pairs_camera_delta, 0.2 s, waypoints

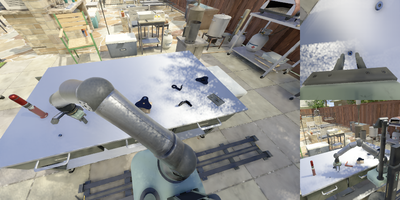R -449 139 672, 0 63 78, -93 -29 23, 34. Base. Head -13 52. Camera 650, 0 -62 -78

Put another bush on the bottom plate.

position x=-1 y=+9 z=+11
